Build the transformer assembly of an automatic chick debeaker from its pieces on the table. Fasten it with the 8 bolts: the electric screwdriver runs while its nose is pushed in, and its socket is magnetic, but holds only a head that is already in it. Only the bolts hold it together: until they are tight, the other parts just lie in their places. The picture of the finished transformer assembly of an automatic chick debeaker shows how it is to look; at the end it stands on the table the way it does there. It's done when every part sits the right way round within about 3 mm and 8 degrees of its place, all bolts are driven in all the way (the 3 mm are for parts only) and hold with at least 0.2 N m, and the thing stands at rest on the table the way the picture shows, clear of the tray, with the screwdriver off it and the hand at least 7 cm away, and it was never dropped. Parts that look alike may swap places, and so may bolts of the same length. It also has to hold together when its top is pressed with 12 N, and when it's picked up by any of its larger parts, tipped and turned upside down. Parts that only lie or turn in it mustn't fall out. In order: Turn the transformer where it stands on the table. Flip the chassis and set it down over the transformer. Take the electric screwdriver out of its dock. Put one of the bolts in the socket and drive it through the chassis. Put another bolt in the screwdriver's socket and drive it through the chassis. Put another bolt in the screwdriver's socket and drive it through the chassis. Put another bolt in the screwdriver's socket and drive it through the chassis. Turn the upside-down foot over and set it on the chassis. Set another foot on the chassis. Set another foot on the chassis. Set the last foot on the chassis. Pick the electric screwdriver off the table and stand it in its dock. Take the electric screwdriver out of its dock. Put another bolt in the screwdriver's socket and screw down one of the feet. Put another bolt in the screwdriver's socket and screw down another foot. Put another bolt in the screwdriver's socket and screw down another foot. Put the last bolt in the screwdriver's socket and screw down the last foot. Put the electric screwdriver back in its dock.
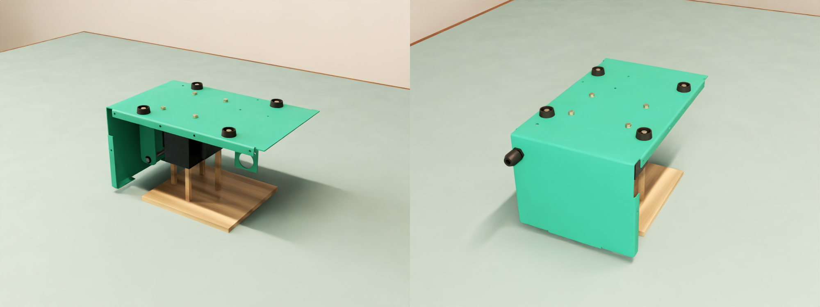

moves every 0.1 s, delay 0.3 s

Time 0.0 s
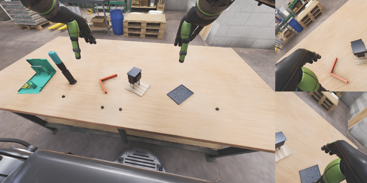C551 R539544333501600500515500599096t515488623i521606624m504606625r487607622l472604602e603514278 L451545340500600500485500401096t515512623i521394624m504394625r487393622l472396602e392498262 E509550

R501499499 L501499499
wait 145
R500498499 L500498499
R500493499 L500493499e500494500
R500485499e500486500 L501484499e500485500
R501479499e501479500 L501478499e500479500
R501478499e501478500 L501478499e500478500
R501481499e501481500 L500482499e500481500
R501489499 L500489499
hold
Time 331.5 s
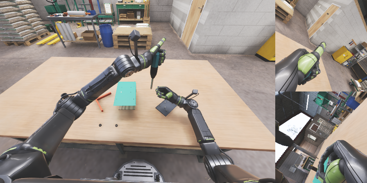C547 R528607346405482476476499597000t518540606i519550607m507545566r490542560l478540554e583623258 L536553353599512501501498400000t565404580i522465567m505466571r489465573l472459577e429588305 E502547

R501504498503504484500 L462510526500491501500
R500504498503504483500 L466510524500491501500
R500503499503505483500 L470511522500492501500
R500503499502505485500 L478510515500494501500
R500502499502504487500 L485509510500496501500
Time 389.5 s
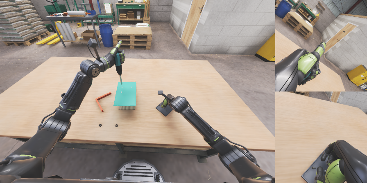C547 R546643351470594517550500587007t517531607i518563608m506544574r490541566l478539559e597614262 L489564378595513528528498404000t565404580i523465566m505466570r489466572l472460576e414602289 E502547

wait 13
R499502500
R498505500
R497508501
R497510501
R497512501e498501500
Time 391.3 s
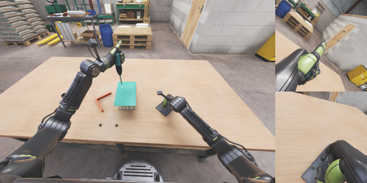C547 R546643351471594517551500586007t517531607i518563608m506544574r490541566l478539559e596615263 L489564378595513528528498404000t565404580i523465566m505466570r489466572l472460576e414602289 E502547

R497512501
R498509501
R498506500
R500503499
R500501499
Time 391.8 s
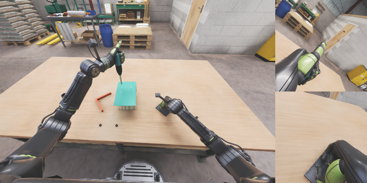C547 R544650352471594517551500586007t517531607i518563608m506544574r490541566l478539559e594616263 L489564378595513528528498404000t565404580i523465566m505466570r489466572l472460576e414602289 E502547

R500500499
hold
hold
hold
hold
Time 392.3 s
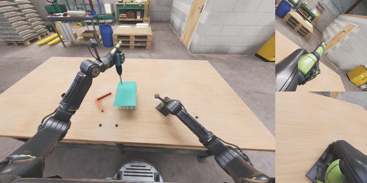C547 R544652352471594517551500586007t517531607i518563608m506544574r490541566l478539559e593616263 L489564378595513527528498404000t565404580i523465566m505466570r489466572l472460576e414602289 E502547

hold
hold
hold
hold
hold
hold
R501499499
R501499498
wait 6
R500500499
R500502499
R500503499
R500503499
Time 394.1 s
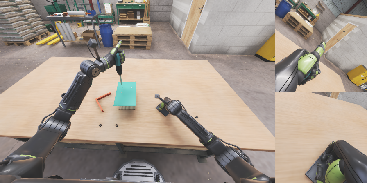C547 R544652352471594517551500586007t517531607i518563608m506544574r490541566l478539559e594616262 L489564378595513528528498404000t565404580i523465566m505466570r489466572l472460576e414602289 E502547

R500503499
R500503499500500500500t500501500i500499500
R500502499t500505500i500495500
hold
R501501499i501495500
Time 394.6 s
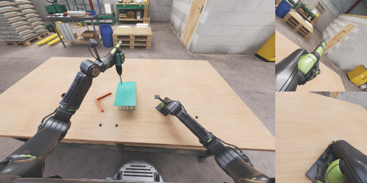C547 R544653353471594518551500586007t518531606i518563608m506544574r490541566l478539559e593617262 L489564378595513528528498404000t565404580i523465566m505466570r489466572l472460576e414602290 E502547

Ri501496501
Ri500496501
Rt499496500i500496500
R500501498t500498500i500499500
Rt500502499i500498499m500500499r500500499l501500499
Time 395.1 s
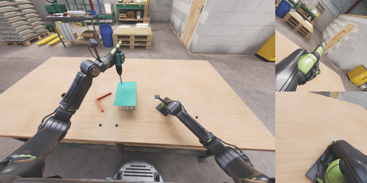C547 R544653353471594518551500586000t518536606i519556608m506544574r490541566l478539559e593617262 L489564378595513527528498404000t565404580i523465566m505466570r489466572l472460576e414602290 E502547

Rt501505499i501497498m500500497r500500497l501500497
Rt500504499
Rt500503499m500500497r500500497l501500497
R500500499i500498500m500500497r500500497l500500498
Rm500500497l500500498
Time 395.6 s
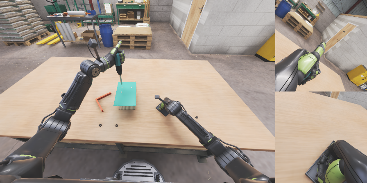C547 R544653352471594517551500586000t518538605i520552606m507544572r490541564l479539558e593617262 L489564378595513527528498404000t565404580i523465566m505466570r489466572l472460576e414602289 E502547

R500501499i500497499m500500497r500500497l500500498
Rt500503499m500500497l500501498
Rm500500497r500501497l500501498
Rm500500497
Rm500501498l500501499
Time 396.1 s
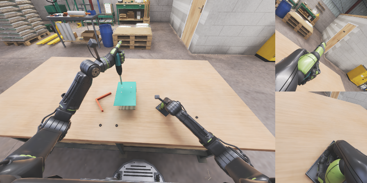C547 R544653352471594518551500586000t518538605i519551607m507544568r490540560l479539554e593617262 L489564378595513528528498404000t565404580i523465566m505466570r489466572l472460576e414602289 E502547

Rm500501498r500501499l500501499
hold
Rr500501499
R500500499t500502500i500498499m500500501r500501500
R500498499l501500501
R500496499m500500502r500500501
R500492499
R501488499r500499501l500499501
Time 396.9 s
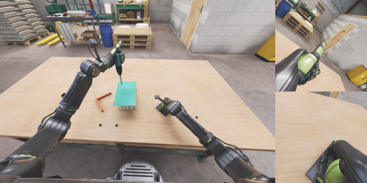C547 R544653352471594517551500586000t518538605i519551607m507545564r490542557l478541552e593617262 L489564378595513528528498404000t565404580i523465566m505466570r489466572l472460576e414602290 E502547

R501487499
R500488499m500499501r500500501
R499490499i500498499
R500492499
R500495499t500501499
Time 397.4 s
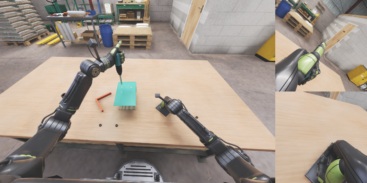C547 R544649352471594517551500586000t518538605i519552607m507545565r490542558l478541553e594616263 L489564378595513527528498404000t565404580i523465566m505466570r489466572l472460576e414602289 E502547

R500497499l500500501
Rm500500501
Rt500502500
hold
hold
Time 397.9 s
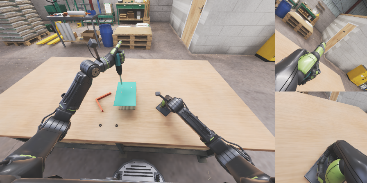C547 R544646352471594517551500586000t518538605i519552607m507544566r490542559l478540553e594615263 L489564378595513527528498404000t565404580i523465566m505466570r489466572l472460576e414602289 E502547

hold
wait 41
R500498499
R500497499
R500494499t500501500i500499500
R500491499500501500500t500499500i500501500
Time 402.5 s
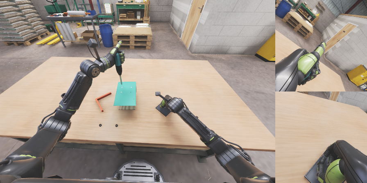C547 R544646352471594517551500586000t518539606i519552607m507544567r490542559l478540554e594615263 L489564378595513528528498404000t565404580i523465566m505466570r489466572l472460576e414602289 E502547

R501489499500504500500t500497500i500503500
R501490498500507500500t500494501i499505500
R500492497500511500500t500493500i499510500m500500502r500500502l500500502
R501494496500514500500t500496500i499508500r500499504
R501497496500516500500t500498500m500500502r500499505
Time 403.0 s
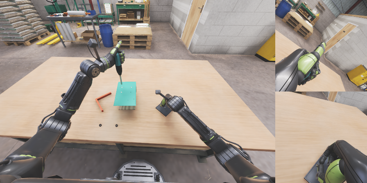C547 R544643352472594518554500584000t518537606i519554607m507544567r490542559l478540554e594615264 L489564378595513527528498404000t565404580i523465566m505466570r489466572l472460576e414602289 E502547

R501499496500517500500m499500505r500498503l500500502e485505505
R500500496500517500500r500500502
R501500497500517499500r500500502l500500502
R501501496500517499500m500500502l501499502
R501501496500517500500
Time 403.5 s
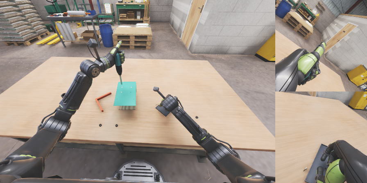C547 R545641351477594526575500566006t518532606i518563608m506543572r490540564l478540557e587618266 L489564378595513528528498404000t565404580i523465566m505466570r489466572l472460576e414602289 E502547

R501501496500517500500
R501501496500517500500
R500501497500515500500
R500501497500512500500
R501500498500509500500
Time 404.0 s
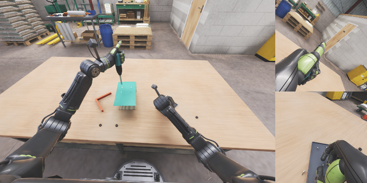C547 R546642349487594532592500538006t518532606i518563608m506543574r490540566l479539559e577621268 L489564378595513528528498404000t565404580i523465566m505466570r489466572l472460576e414602289 E502547

R501500499500506500500
R501499499500503499500
hold
R500499499500500500500
hold
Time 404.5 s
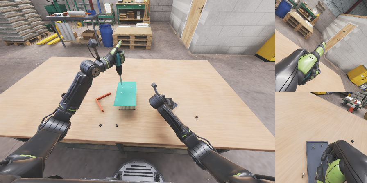C547 R546643349493594533598500521006t518532606i518563608m506543574r490540566l479539559e570622270 L489564378595513528528498404000t565404580i523465566m505466570r489466572l472460576e414602289 E502547

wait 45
R503498501500501500500t500502499i500499499
R507497504500502500500t500503499i500497499m500500497r500500497l500500498
R512496509500504500500e503494509
R518496514500507500500m500500497r500500497l500500497
R523497518501509500500m500500497r500500497
R524499519501509501500t500499501i500501501m500500502r500500502l500500502
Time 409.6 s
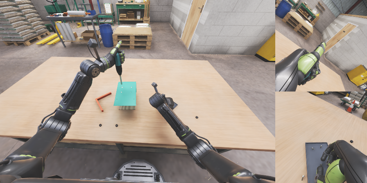C547 R548642350494594533598500519004t518533606i518562607m506543574r490540565l479539559e570621271 L489564378595513528528498404000t565404580i523465566m505466570r489466572l472460576e414602289 E502547

R521500516500508500500t500498501m500500502r500500502l501499503
R515501510500505500500
R509501506501503500500m500500502r500500502l500500501
hold
Rm500501502
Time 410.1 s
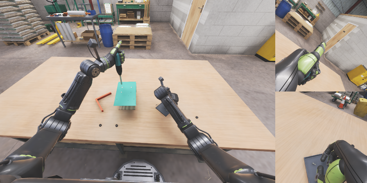C547 R559642359499594534600500505003t518534606i518561608m506543572r490540564l479539558e570617277 L489564378595513528528498404000t565404580i523465566m505466570r489466572l472460576e414602289 E502547

R500499499500500500500
hold
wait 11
R501501499
R501504499
R501508499
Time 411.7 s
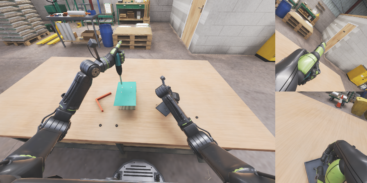C547 R561643361499594534600500502005t518533606i518561608m506544574r490540566l479539559e570617278 L489564378595513528528498404000t565404580i523465566m505466570r489466572l472460576e414602289 E502547

R500511500
R500513500
R500512500
R500509500
R500507500
